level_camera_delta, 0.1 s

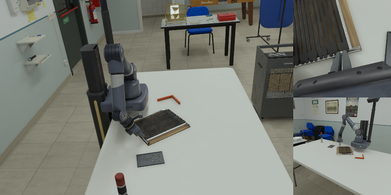R -121 943 1258, 45 85 26, 50 0 -87, 6. Base. Camera 986, -5 48 88, 100 10 0

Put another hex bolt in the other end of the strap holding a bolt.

R500502499500500500494 B500500500
